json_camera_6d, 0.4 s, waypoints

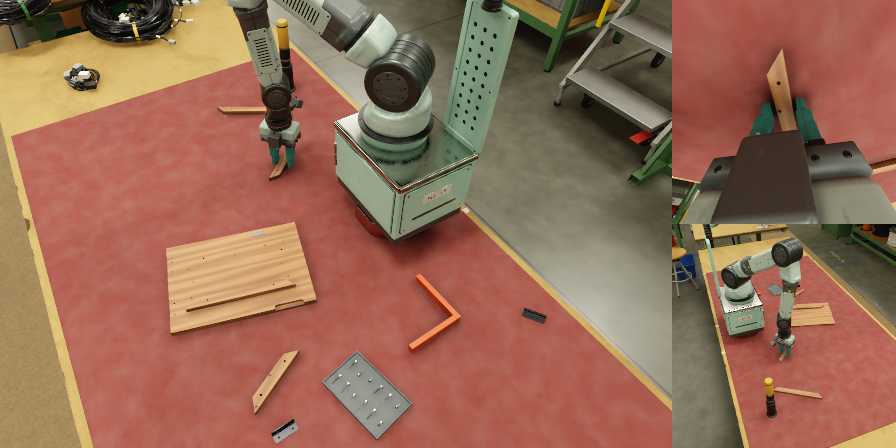R -144 -177 1361, 0 65 76, -95 -23 21, 34. Camera 1690, -1 -65 -76
{"arm": {"position": [-0.144, -0.177, 1.361], "rotation": [-0.311, 0.720, -0.621, -0.950, -0.233, 0.206], "gripper": 0.034}}

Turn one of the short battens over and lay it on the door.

{"arm": {"position": [-0.144, -0.176, 1.361], "rotation": [-0.311, 0.720, -0.621, -0.950, -0.233, 0.206], "gripper": 0.000}}
